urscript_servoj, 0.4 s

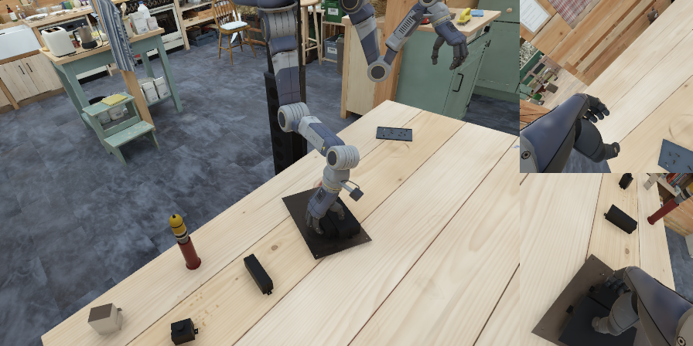R joints 30 30 -10 60 -12 -91 94, 475 -425 811, 14 31 -94, -40 -85 -34, 60, tips 15 10 125, 21 85 126, 4 84 126, -13 84 121, -27 87 109. L joints 15 29 6 119 17 -115 -19, 444 268 1082, 0 0 -100, -98 18 0, 54, tips 15 -12 124, 21 -81 125, 4 -81 126, -13 -82 122, -27 -84 109. Torso joints 676. Base. Camera 874 -965 1562, -63 47 -62, 67 74 -12
servoj([0.5204, 0.5258, -0.1786, 1.0462, -0.2131, -1.5807, 1.6342]) # right
rq_move(96) # right
set_thumb([0.015, 0.010, 0.125]) # right
set_index([0.021, 0.085, 0.126]) # right
set_middle([0.004, 0.084, 0.126]) # right
set_ring([-0.013, 0.084, 0.121]) # right
set_little([-0.027, 0.087, 0.109]) # right
servoj([0.2682, 0.5099, 0.0964, 2.0801, 0.2989, -2.0020, -0.3378]) # left
rq_move(112) # left
set_thumb([0.015, -0.012, 0.124]) # left
set_index([0.021, -0.081, 0.125]) # left
set_middle([0.004, -0.081, 0.126]) # left
set_ring([-0.013, -0.082, 0.122]) # left
set_little([-0.027, -0.084, 0.109]) # left
set_torso([0.676])
set_base([0.000, 0.000, 0.0000])

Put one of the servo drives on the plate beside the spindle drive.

servoj([0.5140, 0.5244, -0.1791, 1.0484, -0.2120, -1.5834, 1.6407]) # right
rq_move(92) # right
set_thumb([0.015, 0.009, 0.125]) # right
set_index([0.021, 0.086, 0.126]) # right
set_middle([0.004, 0.085, 0.126]) # right
set_ring([-0.013, 0.085, 0.121]) # right
set_little([-0.027, 0.088, 0.109]) # right
set_index([0.020, -0.081, 0.125]) # left
set_base([0.000, 0.000, 0.0002])
